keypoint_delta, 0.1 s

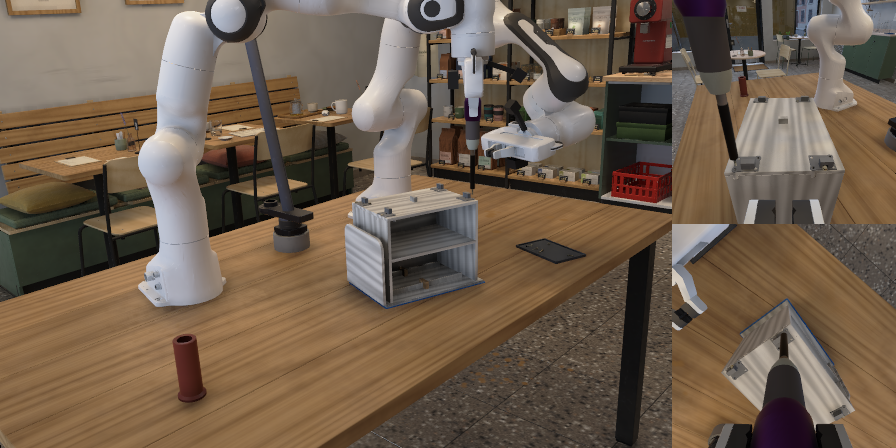R 281 189 1379, 1 100 0, -18 0 -98, 36. L 349 308 1478, -90 16 -40, -41 0 91, 9. Camera 1343, -2 30 96, 100 6 0

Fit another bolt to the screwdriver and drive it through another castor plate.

R500504498499500490502500509 L500500500498500504502500496
